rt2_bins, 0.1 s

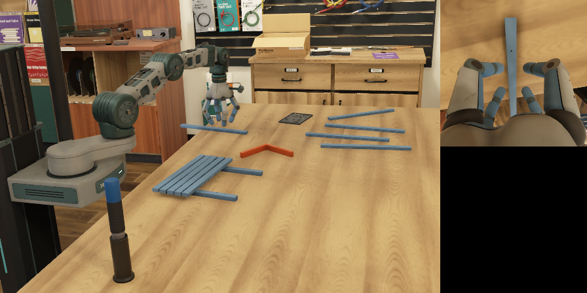R 359 626 810, 0 0 -100, -84 -54 0, 59, tips 0 -39 157, 39 0 157, 0 39 157, -39 0 157. Base. Camera 1007 -1332 1400, -30 90 -32, 95 30 -5

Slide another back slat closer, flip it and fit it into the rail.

0 129 129 123 128 128 131 162 128 128 128 128 128 128 128 128 128 128 128 128 128 128 128
